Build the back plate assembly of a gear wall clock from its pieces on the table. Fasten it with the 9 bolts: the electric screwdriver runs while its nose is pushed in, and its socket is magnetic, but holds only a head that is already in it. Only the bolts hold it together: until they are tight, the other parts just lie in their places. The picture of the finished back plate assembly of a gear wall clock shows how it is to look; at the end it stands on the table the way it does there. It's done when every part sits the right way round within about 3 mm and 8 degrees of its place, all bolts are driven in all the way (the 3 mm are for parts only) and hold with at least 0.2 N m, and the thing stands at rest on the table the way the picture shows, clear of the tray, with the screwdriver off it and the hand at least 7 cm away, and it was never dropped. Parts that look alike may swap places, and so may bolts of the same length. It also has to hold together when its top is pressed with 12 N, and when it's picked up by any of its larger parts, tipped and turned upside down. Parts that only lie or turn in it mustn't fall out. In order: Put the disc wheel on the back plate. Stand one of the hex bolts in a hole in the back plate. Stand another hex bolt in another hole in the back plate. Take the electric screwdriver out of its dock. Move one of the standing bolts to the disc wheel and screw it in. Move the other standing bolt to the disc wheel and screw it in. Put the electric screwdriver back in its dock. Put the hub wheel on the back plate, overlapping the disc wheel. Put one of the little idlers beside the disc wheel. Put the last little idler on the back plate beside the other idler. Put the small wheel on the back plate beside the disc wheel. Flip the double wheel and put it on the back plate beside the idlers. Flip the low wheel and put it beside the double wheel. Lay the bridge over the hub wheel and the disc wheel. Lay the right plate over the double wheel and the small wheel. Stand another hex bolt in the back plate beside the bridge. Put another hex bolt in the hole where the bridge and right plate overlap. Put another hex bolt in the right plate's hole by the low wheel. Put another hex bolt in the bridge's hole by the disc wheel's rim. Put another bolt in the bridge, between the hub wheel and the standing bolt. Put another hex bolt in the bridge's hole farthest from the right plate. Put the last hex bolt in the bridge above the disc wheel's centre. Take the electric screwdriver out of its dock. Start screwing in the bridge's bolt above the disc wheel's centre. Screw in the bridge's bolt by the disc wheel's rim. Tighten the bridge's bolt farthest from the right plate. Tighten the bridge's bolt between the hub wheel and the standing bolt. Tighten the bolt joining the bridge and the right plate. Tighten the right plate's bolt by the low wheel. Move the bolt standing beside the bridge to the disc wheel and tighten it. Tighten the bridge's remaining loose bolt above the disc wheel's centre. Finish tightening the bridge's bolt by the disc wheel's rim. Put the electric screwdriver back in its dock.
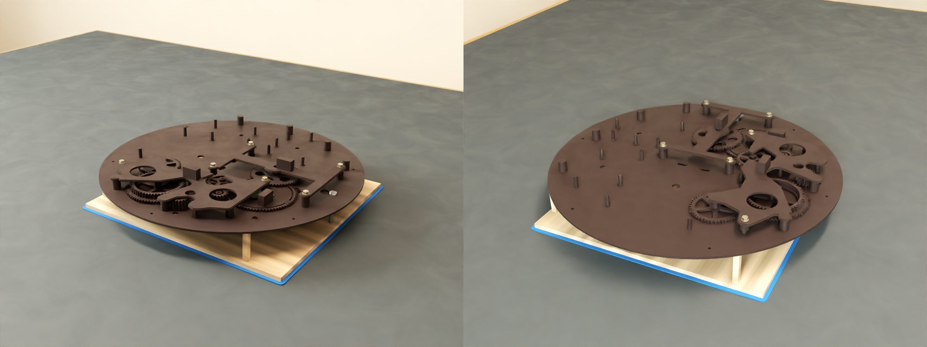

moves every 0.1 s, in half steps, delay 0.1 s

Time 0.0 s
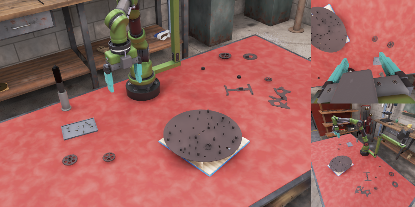C537 R466651480500600499415500448094e469604557

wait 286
R504500502
R511498510503500501500
R527498521505500504500
R547500534508500505500
R564502550510500505500
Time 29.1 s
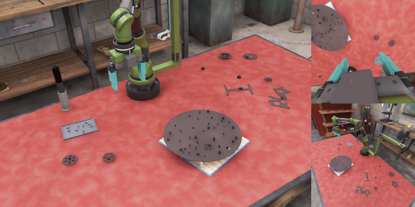C537 R472651485498600503415500448094e471603560

R573500563513500509500
R578500572515500509500
R579500573515500509500
R580500571515500509500
R580500568514500508500
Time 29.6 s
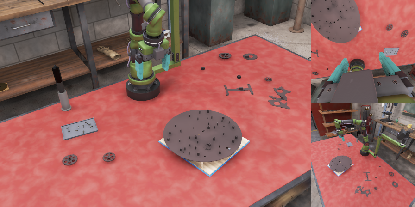C537 R493651503489598516415499448094e475600567

R579498569516500507500
R574496574517500508500
R571498576515500509500
R571500576515500509500
R574500576514500508500
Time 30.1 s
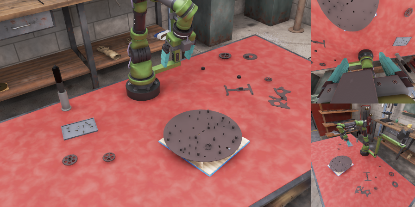C537 R514651523481594529415499448094e479600569

R574500576514500508500
R574500576517500508460
R574498576517502508460
R572498578514502508460
R573496579511500507500
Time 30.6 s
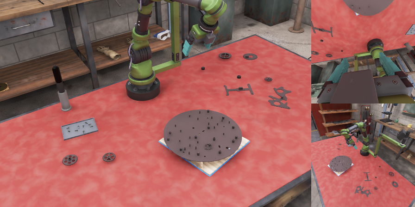C537 R537651547473586543415499448091e487603566

R573496579510500505500
R572496580509500504460
R570498581506500501462
R567502581503502501500
R567504581502506499500
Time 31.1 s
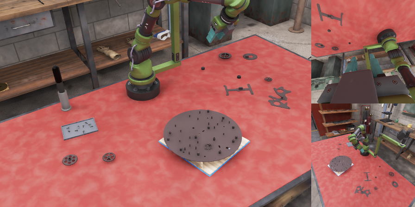C537 R554650567471583547415499448031e498606566

R569502580501512497500
R570504579499516498500
R572514578499520498500
R570530581501522497500
R562544584501522497500
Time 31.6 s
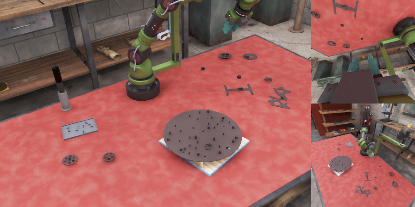C537 R573654589478583551408500461031e509610571

R558556584500522500500
R554564579500522500500
R553568578501520497500
R553564578501520497500
R552564579501520497500
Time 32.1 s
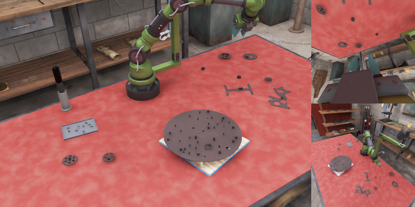C537 R590672614488583555402499480031e518615579

R551566577499522498500
R551568577499522498500
R549566578500520496500e536534520
R545568580501520497500e536538508
R543568579501520497500e539544506
